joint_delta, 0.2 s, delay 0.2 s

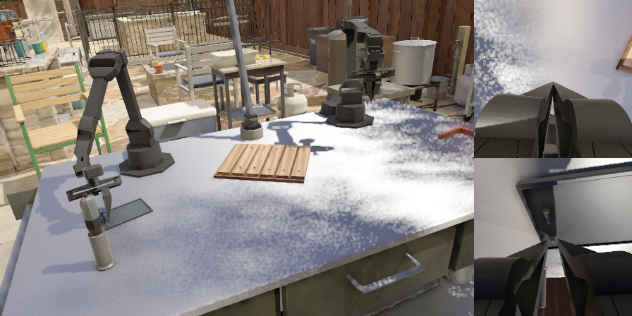R joints -38 10 129 59 31 81, 419 -635 23, 57 12 -82, -21 98 0, 13. L joints 24 -16 114 0 77 -1, 327 352 188, 8 -4 -100, -41 -91 0, 0. Camera 1384 -551 574, -86 29 -41, 35 93 -8

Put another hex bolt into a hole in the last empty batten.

R504500503500498499495
